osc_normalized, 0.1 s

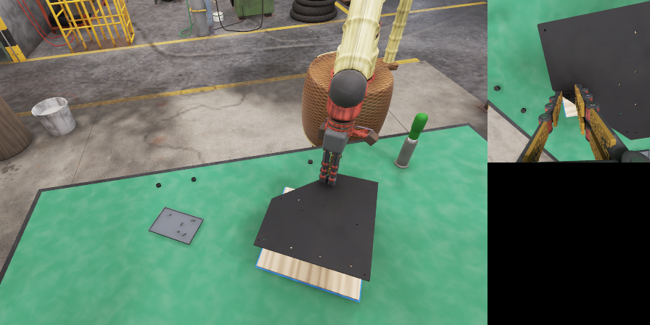R 558 -299 149, 0 0 -100, 79 -61 0, 26. Base. Camera 1099 -596 776, -71 7 -70, 15 99 -6

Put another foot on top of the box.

[0.000, -0.001, 0.009, 0.000, 0.000, 0.000, 0.61, 0.000, 0.000, 0.000]
